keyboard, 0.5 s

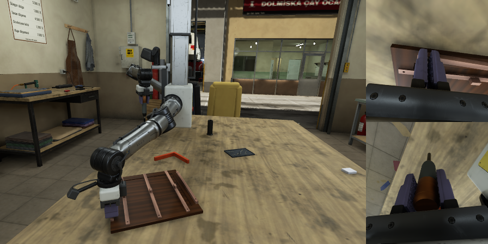R -246 213 1339, -9 98 18, 87 -1 49, 30. L -214 441 567, 0 100 0, -31 0 95, 5. Base. Camera 1235, 1 25 97, 100 -2 0

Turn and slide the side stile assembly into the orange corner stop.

R> x30 L> a1 s1 q19 x5
